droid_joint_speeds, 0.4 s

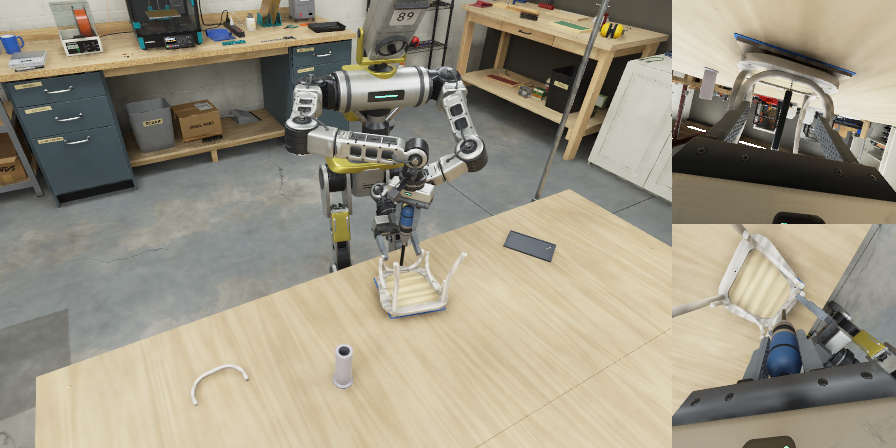R joints 91 20 -92 86 92 -88 106, 470 -46 203, -1 1 -100, -64 -77 -1, 35. L joints 70 -1 -121 94 4 -94 -56, 460 -43 83, 91 2 -40, -4 100 -3, 91. Torso joints 425. Base. Camera 1345 -470 907, -77 20 -60, 24 97 2

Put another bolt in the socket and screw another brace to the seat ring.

[0.00, 0.00, 0.00, 0.02, 0.00, 0.00, 0.02, 0.77, 0.00, 0.00, 0.00, 0.00, 0.00, 0.00, 0.00, 0.11, 0.000, 0.000, 0.000, 0.000]
